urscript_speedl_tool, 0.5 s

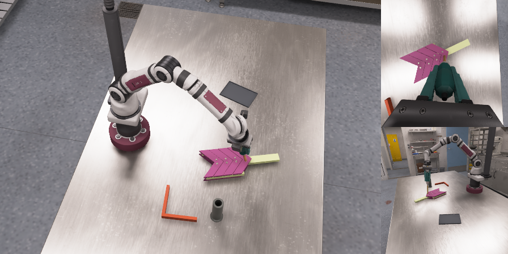R 208 1351 905, 20 95 25, 91 -9 -39, 30. Camera 1514, 1 80 60, 100 -1 0

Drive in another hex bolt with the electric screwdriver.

speedl(in_tool([0.031, -0.016, -0.016, 0.11, -0.34, 0.01]), a=5)
rq_move(255)
